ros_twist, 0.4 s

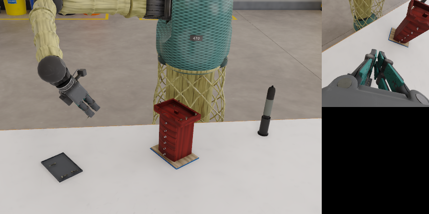R 735 -390 227, -40 39 -83, 70 71 -1, 6. Base. Camera 1823 -93 854, -87 -4 -49, -6 100 3

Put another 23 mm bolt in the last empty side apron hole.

twist: {linear: {x: -0.094, y: 0.193, z: 0.091}, angular: {x: 0.51, y: 0.51, z: -0.02}}
gripper: {position: 0.000}
cmd_vel: {linear: {x: 0.000, y: 0.000}, angular: {z: 0.000}}
